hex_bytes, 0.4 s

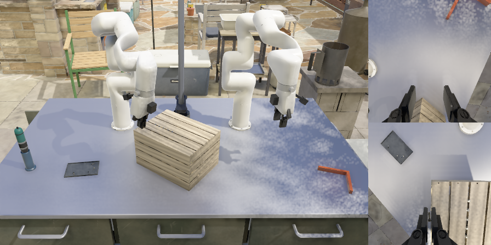R -177 718 1143, -16 98 10, 59 1 80, 6. L 419 727 1183, 0 100 0, 18 0 -98, 50. Camera 976, 0 53 85, 100 0 0

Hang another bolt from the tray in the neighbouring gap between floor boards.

4C0A487E97B97DA958FEF8008008008008008006F0
